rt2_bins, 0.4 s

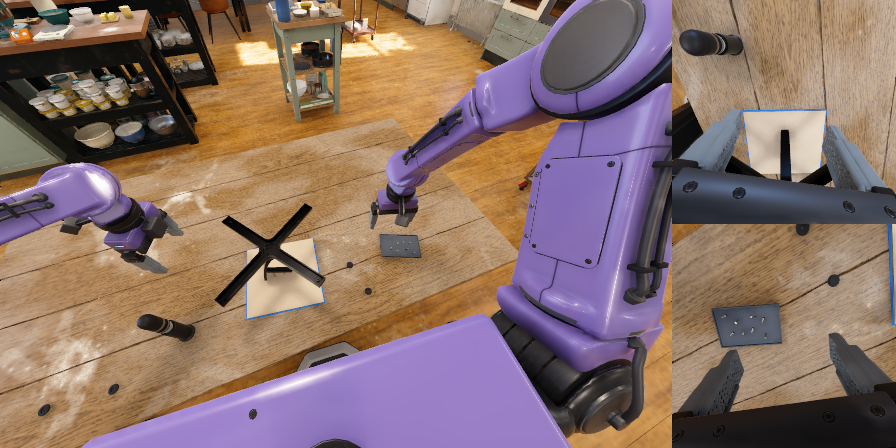R 443 -274 199, 0 1 -100, 19 98 1, 92. L 461 298 283, 1 0 -100, 97 -26 1, 88. Base. Camera 119 -19 754, 54 -15 -83, -27 -96 0

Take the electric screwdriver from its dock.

0 131 84 83 127 127 114 5 128 128 128 128 128 128 17 128 128 128
